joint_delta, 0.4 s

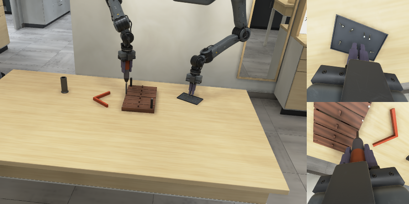R joints 56 41 -82 85 -71 -24 74, 461 -251 194, 0 0 -100, 81 -59 0, 34. L joints -16 19 -40 94 10 -60 33, 265 124 41, 21 -1 -98, -4 -100 0, 8. Torso joints 637. Base. Camera 1960 490 893, -82 -30 -48, -38 93 6

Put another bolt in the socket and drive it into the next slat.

R500504502500499504496466 L500500500500500500500501
